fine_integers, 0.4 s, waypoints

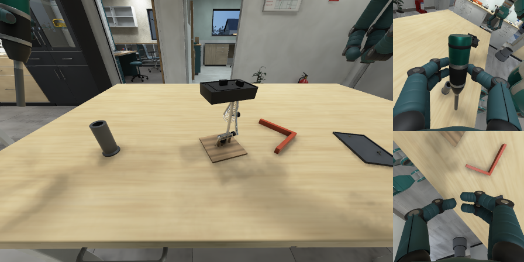R 427 -261 255, 0 0 -100, 87 -50 0, 6, tips 0 -12 129, 12 11 131, -12 11 131. L 493 320 311, 25 -88 -40, -88 -37 28, 27, tips 0 22 145, 12 -22 146, -12 -22 146. Base. Head 0 35. Camera 196 0 286, 82 0 -58, 0 -100 0
42737,-26069,25506,27147,15724,-10,637,0,-1222,12948,1151,1127,13084,-1152,1122,13103,49300,31991,31109,18700,-10092,9641,2731,0,2233,14482,1152,-2188,14611,-1151,-2228,14606,0,0,0,11,6127

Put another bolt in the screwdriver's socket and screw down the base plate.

42739,-26062,25508,27140,15723,-6,630,0,-1163,12923,1151,1072,13082,-1152,1116,13069,49261,26905,29448,14136,-10931,13377,1242,0,232,13683,1152,-688,14208,-1151,-620,14010,3,-6,1,9,6121
